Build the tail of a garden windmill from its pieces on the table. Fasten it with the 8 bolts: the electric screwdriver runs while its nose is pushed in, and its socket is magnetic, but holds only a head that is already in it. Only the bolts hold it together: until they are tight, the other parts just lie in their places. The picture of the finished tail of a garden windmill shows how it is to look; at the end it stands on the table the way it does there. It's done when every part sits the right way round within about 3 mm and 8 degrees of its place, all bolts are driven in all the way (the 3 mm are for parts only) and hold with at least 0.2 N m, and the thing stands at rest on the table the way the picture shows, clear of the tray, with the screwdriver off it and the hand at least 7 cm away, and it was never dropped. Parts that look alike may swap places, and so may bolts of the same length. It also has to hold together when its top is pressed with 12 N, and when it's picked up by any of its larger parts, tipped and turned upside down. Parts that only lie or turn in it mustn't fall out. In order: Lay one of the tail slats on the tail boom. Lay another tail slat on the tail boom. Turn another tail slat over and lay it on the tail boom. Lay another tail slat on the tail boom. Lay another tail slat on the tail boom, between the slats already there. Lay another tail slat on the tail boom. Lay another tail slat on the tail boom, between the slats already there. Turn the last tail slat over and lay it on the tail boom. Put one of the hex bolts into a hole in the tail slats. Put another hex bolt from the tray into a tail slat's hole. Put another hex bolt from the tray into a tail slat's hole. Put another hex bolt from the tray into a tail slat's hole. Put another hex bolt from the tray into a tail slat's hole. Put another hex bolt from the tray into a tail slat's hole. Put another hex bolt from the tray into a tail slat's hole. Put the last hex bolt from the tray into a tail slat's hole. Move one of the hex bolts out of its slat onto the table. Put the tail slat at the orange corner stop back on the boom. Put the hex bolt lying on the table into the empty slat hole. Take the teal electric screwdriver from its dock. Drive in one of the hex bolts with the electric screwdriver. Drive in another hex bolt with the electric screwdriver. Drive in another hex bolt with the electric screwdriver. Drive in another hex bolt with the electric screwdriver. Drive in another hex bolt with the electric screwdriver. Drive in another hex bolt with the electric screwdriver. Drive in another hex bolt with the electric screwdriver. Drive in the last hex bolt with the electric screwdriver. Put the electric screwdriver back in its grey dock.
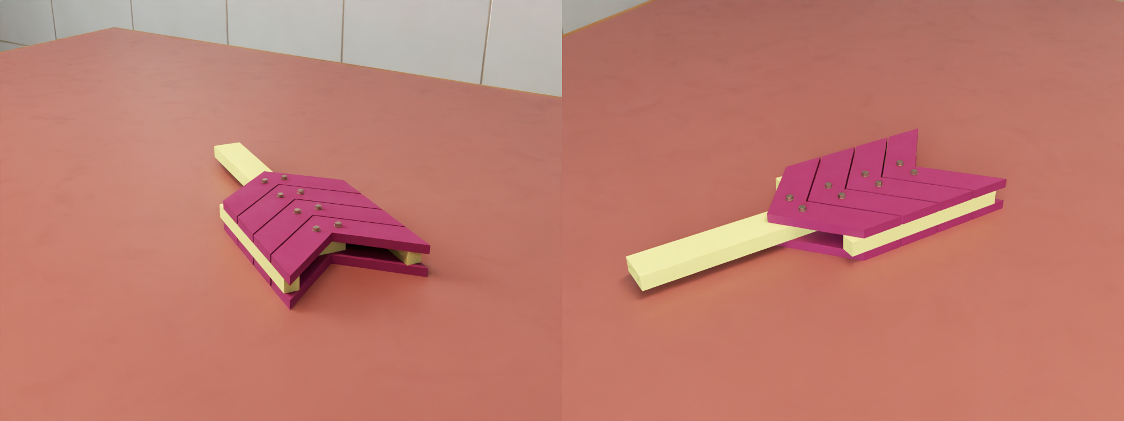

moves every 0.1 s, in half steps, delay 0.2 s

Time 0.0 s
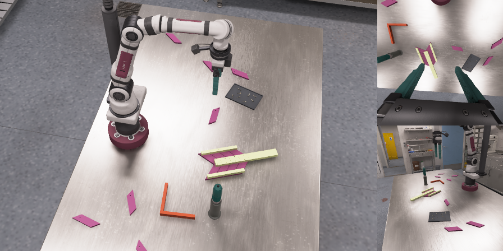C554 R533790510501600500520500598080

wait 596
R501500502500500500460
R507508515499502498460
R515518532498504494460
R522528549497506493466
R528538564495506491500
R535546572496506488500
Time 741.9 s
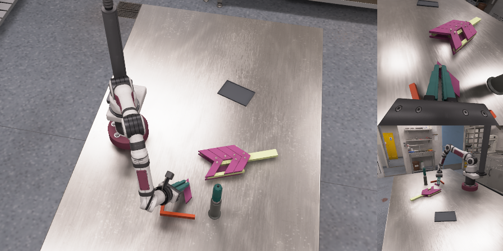C554 R505876456551560562578498438006

R498504501500500500508
hold
hold
hold
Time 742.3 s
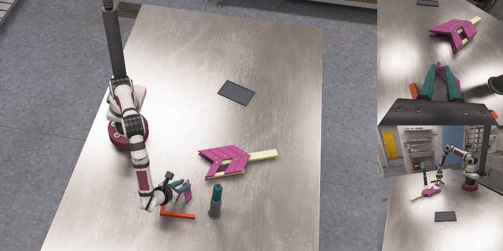C554 R505876456551560562578497438020

R500500500497496502500
R500498500489492506500
R500496500481488508500
R502496499476486509500
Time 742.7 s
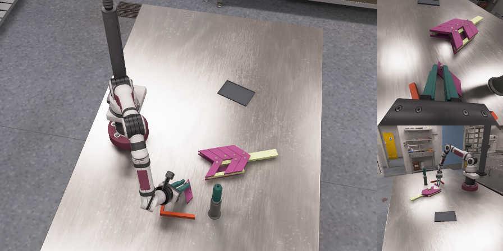C554 R505876457549562561579497439014

R502498499473482511500
R500500500472482512500
R500500500470482511500
R502500499473482511500
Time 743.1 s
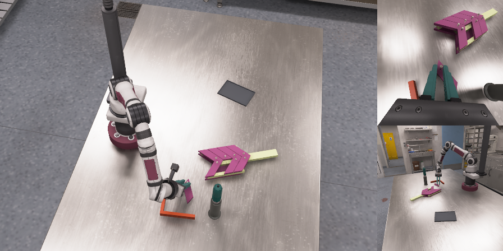C554 R505876456537576553586493450014

R500502500473482511500
R500502500472482512500
R499502498472482512500
R500502497472482512500
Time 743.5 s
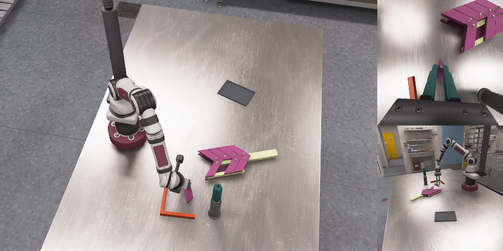C554 R505876456524588540593491464014

R500502497473482511500
R500504497473482511500
R500504497472482512500
R500502500472482512500
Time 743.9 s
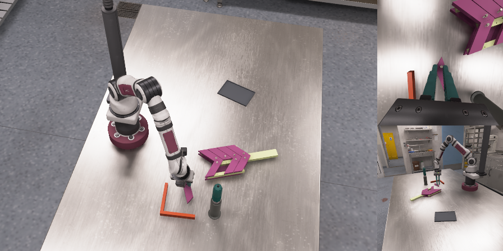C554 R505876456512597523597493478014

R500500500475486510500
R500502497478488507500
R500502497487492506500
hold
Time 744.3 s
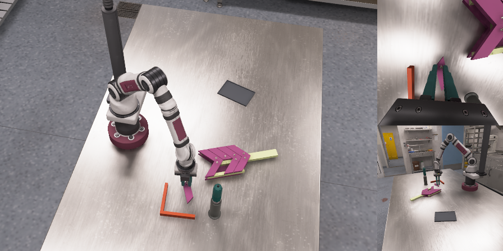C554 R506877456502600504600498491014

hold
hold
hold
hold
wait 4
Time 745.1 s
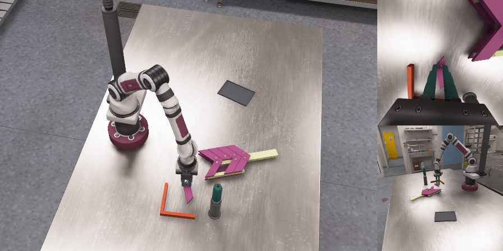C554 R506877456500600500600500493014

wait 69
R501500502
R502502503
hold
R503502500
R503502500
hold
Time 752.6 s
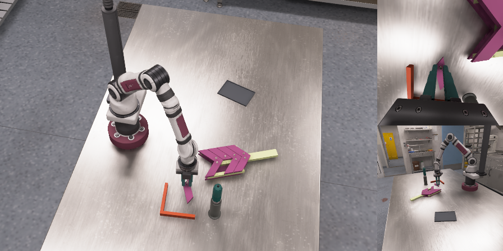C554 R506877456500600500600500493014

R501500502
hold
hold
R502500499500500500486
hold
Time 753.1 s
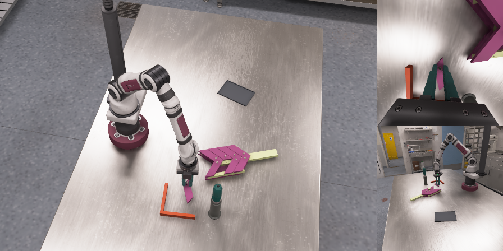C554 R507877456500600500600500493014

hold
hold
hold
hold
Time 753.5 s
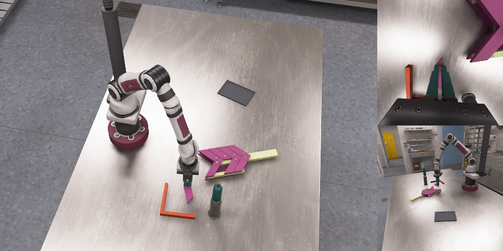C554 R507877456500600500600500493006

hold
hold
hold
hold
hold
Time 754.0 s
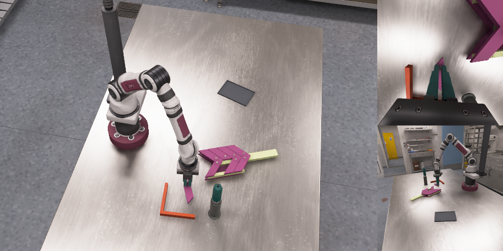C554 R507877456500600500600500493006

hold
hold
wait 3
R498500501504500499500
R498500501509500498500
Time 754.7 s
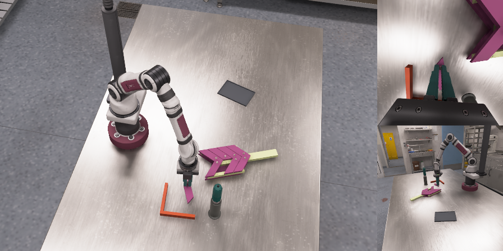C554 R507877456500600500600500493006

R500500500514500499500
R500500500517500499500
R500500500517500499500
R502502499517500499500
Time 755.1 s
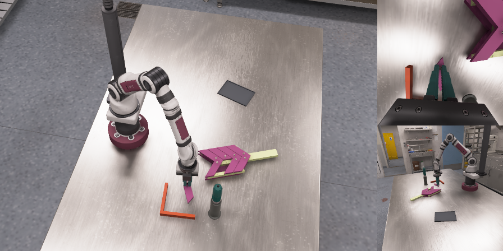C554 R507877456501600508600500493006

R500502497517500499500
R499500498517500499500
R499500498519500498500
R500500500519500498500
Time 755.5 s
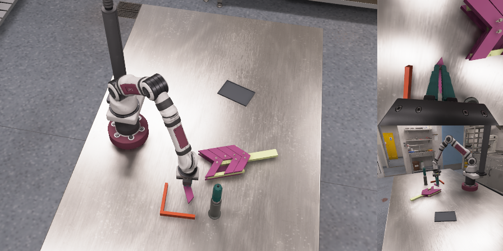C554 R507877456502598519600500493006

R502500499517500499500
R500500500517500499500
R499500498517500499500
R500500497517500499500
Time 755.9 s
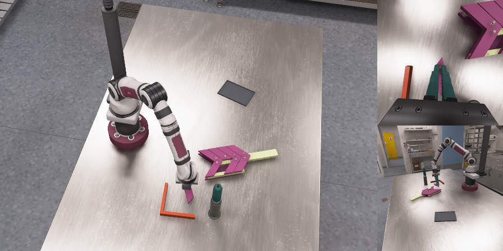C554 R507877456502594533600500493006

R502500499519500498500
R500500500519500498500
R500500500517500499500
R500500500516500498500
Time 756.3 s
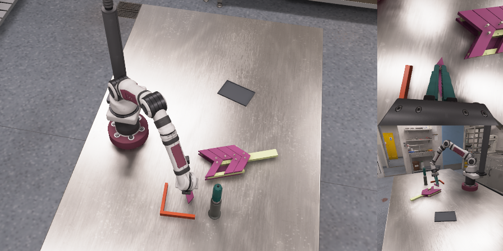C554 R507877455504588547600500493006

R500498500514500499500
R500498500510500500500
R500496500
R500496500
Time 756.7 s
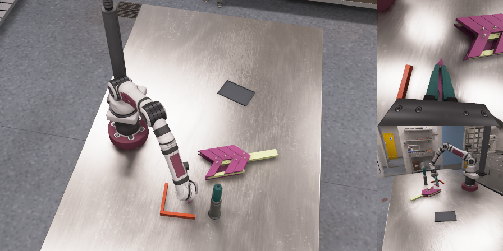C554 R507876455504582557600500493006

R500496500
R500496500
hold
hold
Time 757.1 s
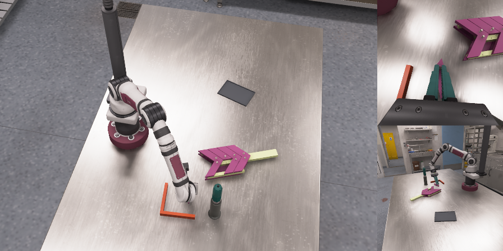C554 R507876455504581558600499493006

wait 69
R500492500
R503478498497502502500
R509462498491502505500
R514444499484502505500
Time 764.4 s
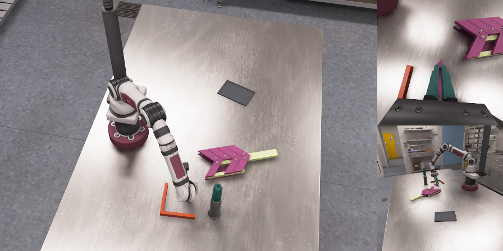C554 R507875455504581558600499493006

R523428497475504507500
R530420496466506512500
R537420496460508514500
R542430492456508515500
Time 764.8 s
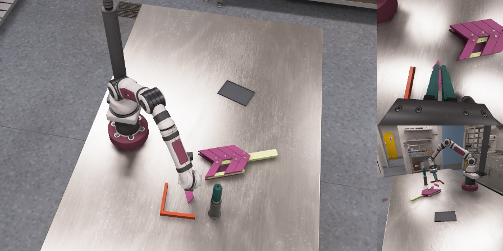C554 R510863455502588547600502491006

R546448494453508515500
R550470496452510513500
R552490494452510510500
R551510493452510507500
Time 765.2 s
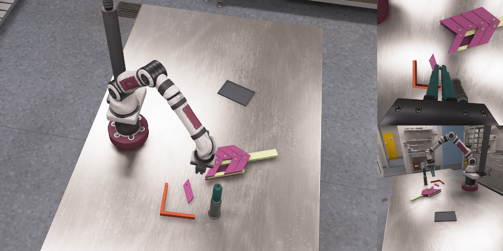C554 R519848454493599515598509483006

R546530494452508507500
R545548495455508508500
R541562493457508507500
R537576491458506502500
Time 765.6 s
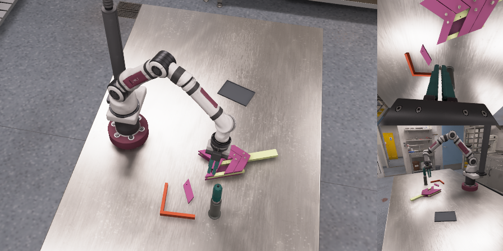C554 R529849452485597480596509472006

R531582493463504502500
R522580495468504502500
R513570497476504502500
R506554498486502501500
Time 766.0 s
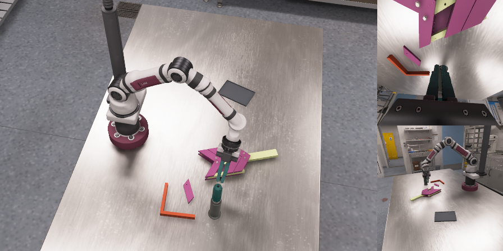C554 R538864451479586453594503465006

R502536499493500501500
R500522500
R500512500
R499506498
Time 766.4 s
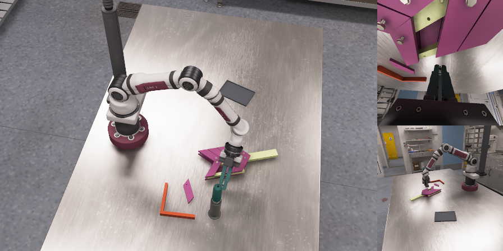C554 R540876451478579443593500464006

R499504498
hold
hold
hold
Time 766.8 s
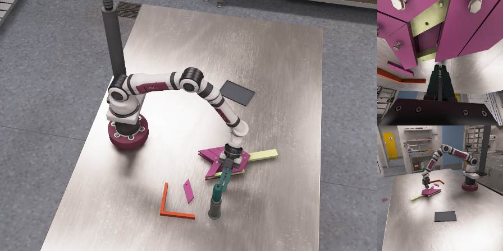C554 R540878451478579443593500464006

hold
R500500500500500500514
R501500502500500500506
hold
R501500502
hold
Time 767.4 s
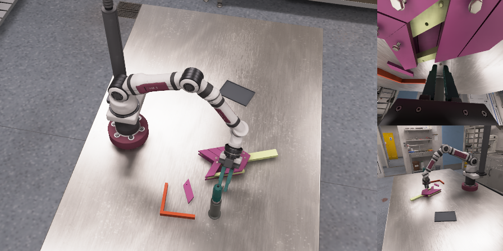C554 R540878451478579443593500464020

hold
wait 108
R500498500
R497490500
R494478499503498500527
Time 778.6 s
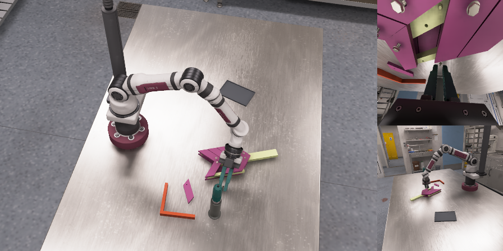C554 R540878451478579443593500464012

R487464500508494501500
R479450499514490502500
R468444495522484503500
R455444492531478503500
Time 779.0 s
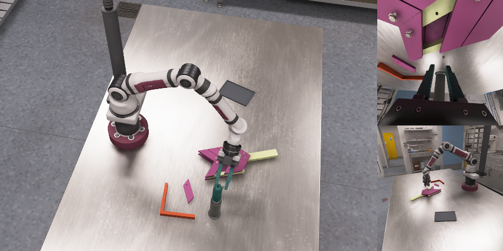C554 R538872451479581445594501467036

R447452488535474503500
R442466488534474501500
R442482488533474499500
R443496489533474499500
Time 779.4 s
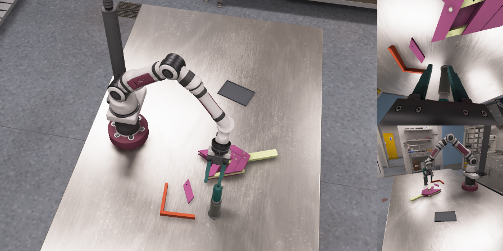C554 R528861449487592462599508485039

R447512491530474499500
R453526492527476496500
R457540494526476494500
R461546496523478494500
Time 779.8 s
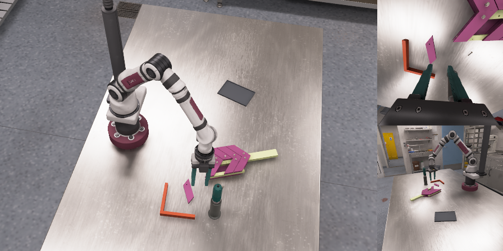C554 R517861447494598482600507506039

R471544495519482495500
R482534497513486497500
R492518499
R497506500
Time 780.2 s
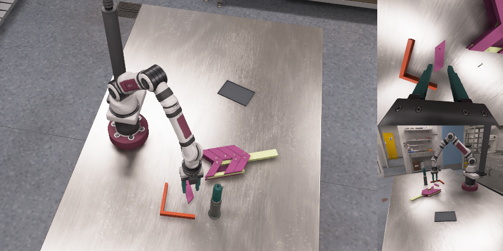C554 R509871446500600498598500522039

R500500500500500500500
hold
hold
hold
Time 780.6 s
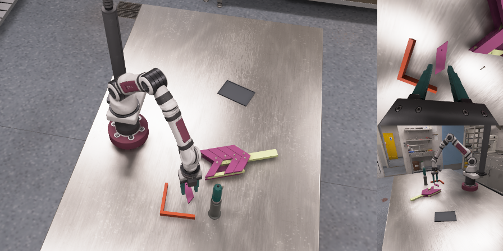C554 R508872446501600500597499524039

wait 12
R500510500
R501524502
R502526503
R501520504
R498512501
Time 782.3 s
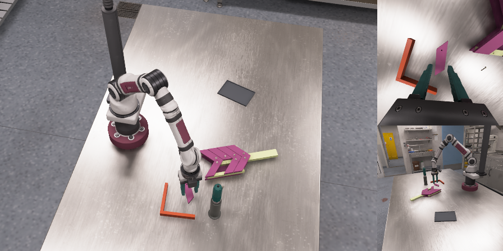C554 R509875446500600500597500524039

R498508501
hold
R500502500
R499500498500500500495
